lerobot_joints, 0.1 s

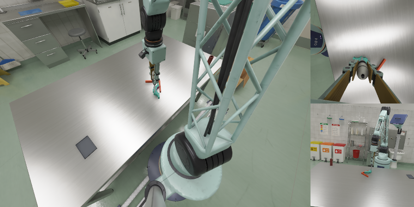R joints 10 15 135 -2 29 85, 510 -92 172, 2 -3 -100, 100 -5 2, 34. Torso joints 8. Base. Head -30 56. Camera 41 174 666, 48 -28 -83, -50 -86 0
{"j1.pos": 9.9, "j2.pos": 14.6, "j3.pos": 135.1, "j4.pos": -2.4, "j5.pos": 29.4, "j6.pos": 85.1, "grip.pos": 19, "t1.pos": 8.4, "forward.pos": 0.0, "left.pos": 0.0, "turn_left.pos": 0.0, "pan.pos": -30.2, "tilt.pos": 56.0}

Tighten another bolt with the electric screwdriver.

{"j1.pos": 10.0, "j2.pos": 15.2, "j3.pos": 135.6, "j4.pos": -2.4, "j5.pos": 28.2, "j6.pos": 85.0, "grip.pos": 0, "t1.pos": 8.0, "forward.pos": 0.0, "left.pos": -0.1, "turn_left.pos": 0.0, "pan.pos": -30.2, "tilt.pos": 56.0}
